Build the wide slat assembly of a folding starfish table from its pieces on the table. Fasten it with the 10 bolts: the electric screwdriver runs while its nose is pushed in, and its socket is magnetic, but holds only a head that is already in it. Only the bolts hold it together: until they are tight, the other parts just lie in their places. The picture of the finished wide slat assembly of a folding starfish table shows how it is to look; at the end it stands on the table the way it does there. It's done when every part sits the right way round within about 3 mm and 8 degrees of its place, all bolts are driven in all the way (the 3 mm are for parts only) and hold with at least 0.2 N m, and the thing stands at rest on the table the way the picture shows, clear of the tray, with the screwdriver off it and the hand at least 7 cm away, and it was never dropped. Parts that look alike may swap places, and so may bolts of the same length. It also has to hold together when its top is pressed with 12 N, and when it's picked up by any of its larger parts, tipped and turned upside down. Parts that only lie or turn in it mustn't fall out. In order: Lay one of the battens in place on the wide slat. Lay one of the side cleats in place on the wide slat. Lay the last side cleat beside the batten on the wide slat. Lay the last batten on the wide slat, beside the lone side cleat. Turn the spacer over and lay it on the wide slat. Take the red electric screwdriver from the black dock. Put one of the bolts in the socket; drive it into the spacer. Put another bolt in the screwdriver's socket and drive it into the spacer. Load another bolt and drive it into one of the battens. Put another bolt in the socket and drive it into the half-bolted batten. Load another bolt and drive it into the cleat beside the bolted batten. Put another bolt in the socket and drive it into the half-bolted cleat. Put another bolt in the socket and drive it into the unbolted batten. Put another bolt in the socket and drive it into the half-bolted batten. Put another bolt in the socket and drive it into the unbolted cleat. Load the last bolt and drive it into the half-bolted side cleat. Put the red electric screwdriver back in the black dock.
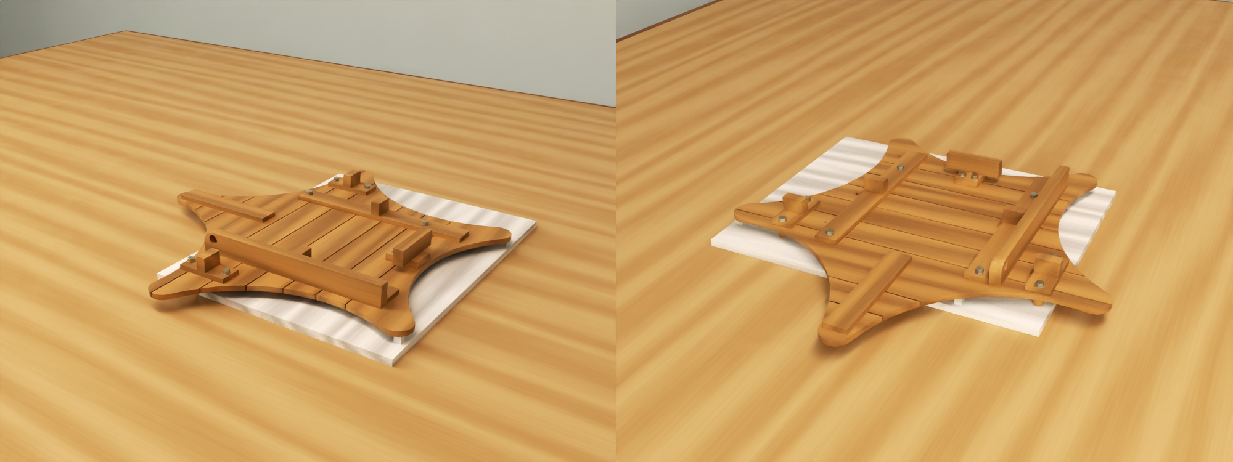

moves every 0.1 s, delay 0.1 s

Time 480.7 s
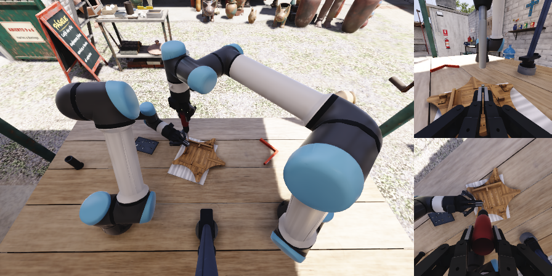C554 R474632373500600500583500444034 L472689374583508444444500417002

hold
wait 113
R499501500
R499505500
R499509500
R500512500
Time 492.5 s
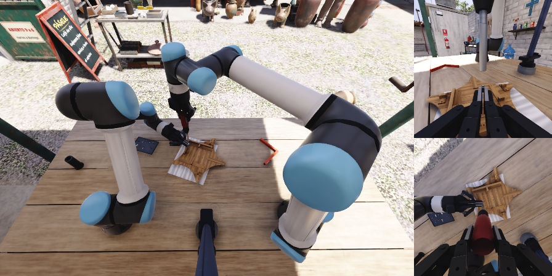C554 R474634373500600499583500444034 L472689374582508444444500417002

R500512500
R500510500
R500507500
R500506500
R500505500
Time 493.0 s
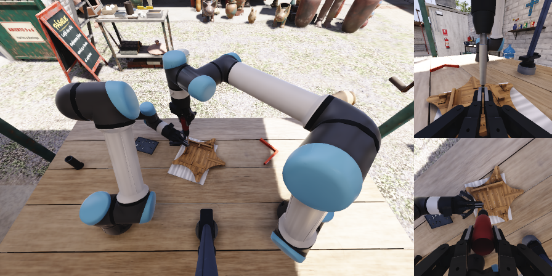C554 R474640373500600499583500444034 L472689374582508444444500417002

R500505500
R500506500 L500499500
R500506500
R500506500
R500506500
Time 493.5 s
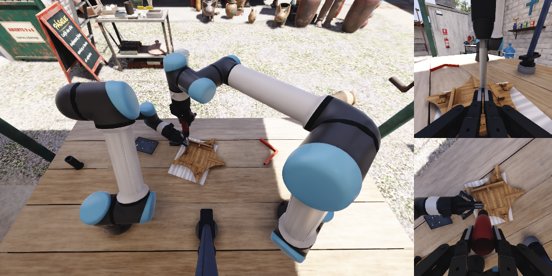C554 R474642373500600500583500444034 L472690374582509444444500417002

R499504501
hold
hold
R499503500
R499503500
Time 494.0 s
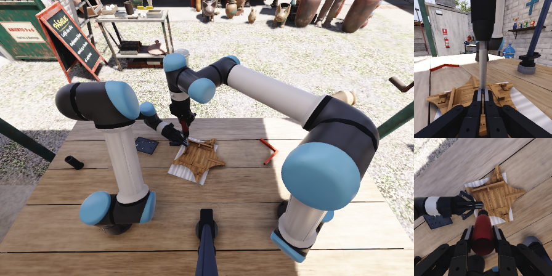C554 R474642373500600500583500444034 L472690374582509444444500417002

R500500500
R500499500
R500500500
hold
hold
hold
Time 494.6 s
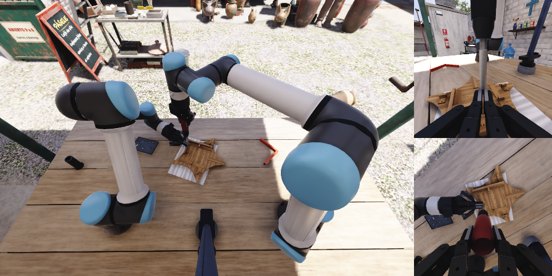C554 R473641373500600500583500444034 L472690374582508444444500417001

hold
hold
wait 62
L500499500500500499503
hold
L498499501
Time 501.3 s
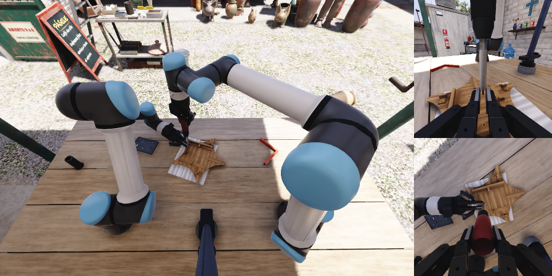C554 R473642373500600500583500444034 L472689374582508444444500417008

L495498504
L489495507500500501500
L483493510501500501500
R500502499 L477493512503500503500
R498502498 L473496512505500505500
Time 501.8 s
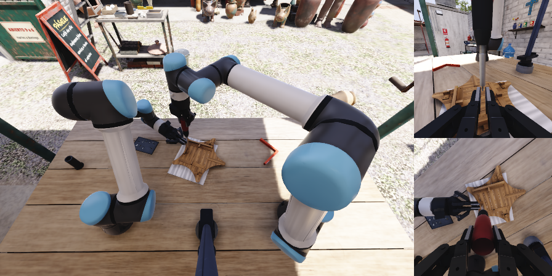C554 R473642373500600499583500444034 L465687379582511445444501417008

R497505497 L473498508508501508500
R496512497 L474502504510501511500
R495518497 L474504503512501513500
R496521497 L474505501513501514500
R497518498 L474505501513502515500
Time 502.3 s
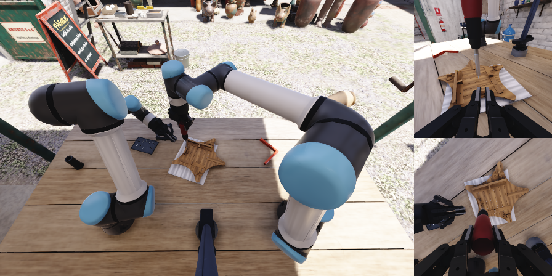C554 R471649372500600499583500444034 L451688381578534447443504418008

R498514499 L474505501513502515500
R499508499 L474505501514502515500
L474505501514502515500
L474505501513502515500
L474506501513502515500
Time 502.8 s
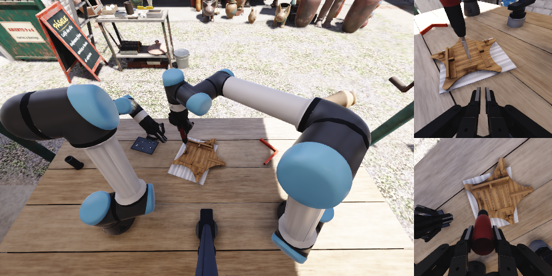C554 R471654371500600500583500444034 L437691382563565457439508421008

L474505501513503516500
L474505501512503516500
L474505502512503515500
L474505501512503515500
L475505501513503516500
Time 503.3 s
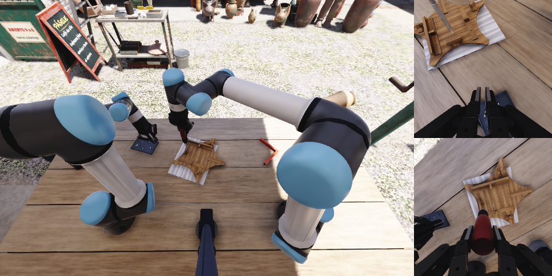C554 R471654371500600500583500444034 L422693382541587472433508426008

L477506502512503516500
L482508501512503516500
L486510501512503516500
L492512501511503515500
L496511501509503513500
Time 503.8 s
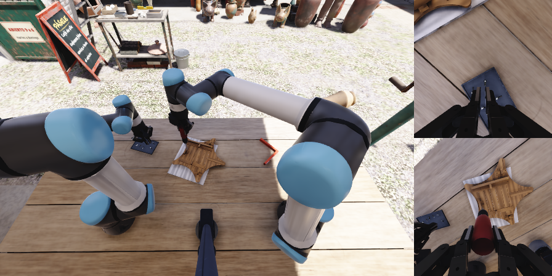C554 R471654371500600500583500444034 L412698383514599491428503431008

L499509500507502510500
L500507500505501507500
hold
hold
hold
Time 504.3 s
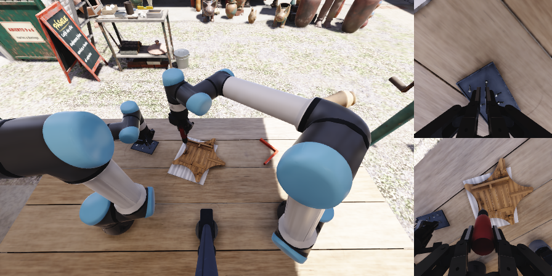C554 R471654371500600500583500444034 L411701383501600499426500433008

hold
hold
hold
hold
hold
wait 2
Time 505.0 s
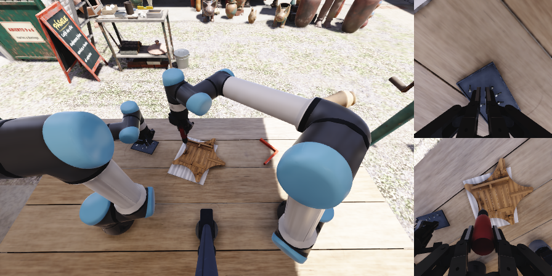C554 R471654371500600500583500444034 L411701383500600499426500433008

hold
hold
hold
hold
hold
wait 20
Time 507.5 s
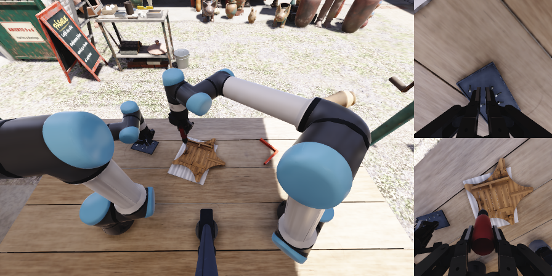C554 R471654371500600500583500444034 L411701383500600499426500433008

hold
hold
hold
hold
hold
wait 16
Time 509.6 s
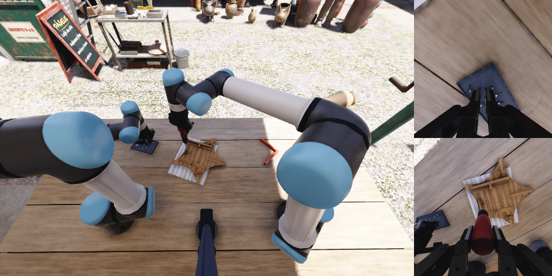C554 R471654371500600500583500444034 L411701383500600499426500433008

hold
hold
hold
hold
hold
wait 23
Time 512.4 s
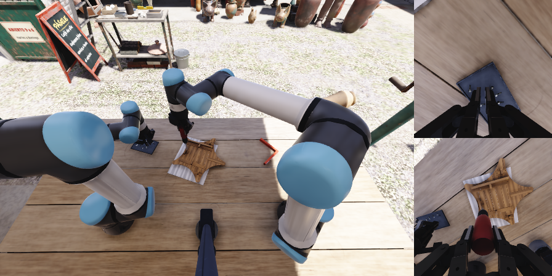C554 R471654371500600500583500444034 L411701383500600499426500433008

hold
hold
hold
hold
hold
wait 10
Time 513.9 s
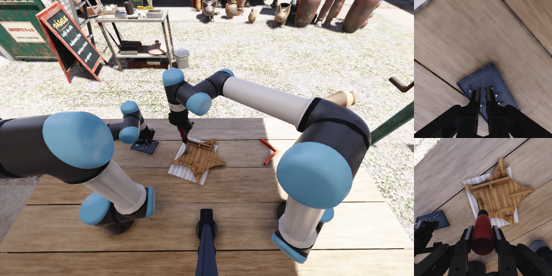C554 R471654371500600500583500444034 L411701383500600499426500433008

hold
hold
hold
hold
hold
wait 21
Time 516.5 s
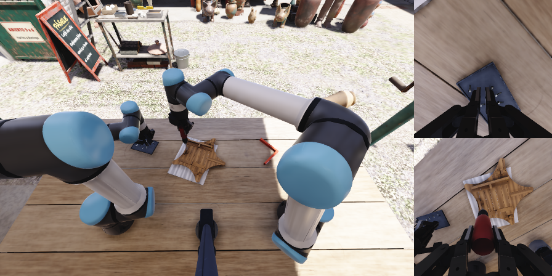C554 R471654371500600500583500444034 L411701383500600499426500433008

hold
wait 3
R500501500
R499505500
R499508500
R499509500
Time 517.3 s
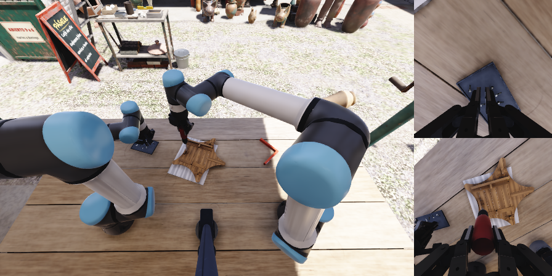C554 R470656371500600500583500444034 L411701383500600499426500433008

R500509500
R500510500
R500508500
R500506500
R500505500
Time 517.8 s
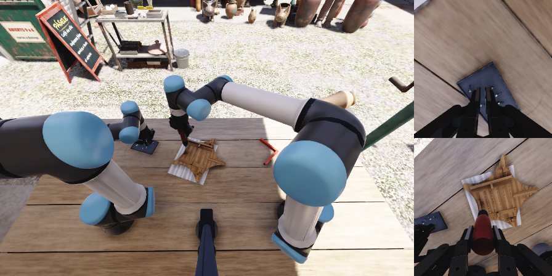C554 R470661371500600500583500444034 L411701383500600499426500433008

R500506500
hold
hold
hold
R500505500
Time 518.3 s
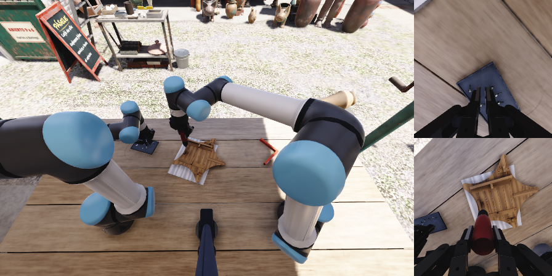C554 R470662372500600499583499444034 L411701383500600499426500433008

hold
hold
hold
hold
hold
